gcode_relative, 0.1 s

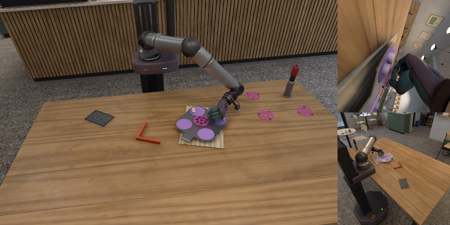R 501 282 47, -6 -90 -44, 100 -6 0, 0, tips 18 39 106, 19 51 108, 7 43 72, -10 40 64, -21 39 58. Base. Camera 1452 13 877, -78 5 -62, 10 99 -4

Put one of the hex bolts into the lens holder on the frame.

G91 G1 X0.0 Y0.0 Z0.0 A0.0 B0.0 C0.0 S0.5
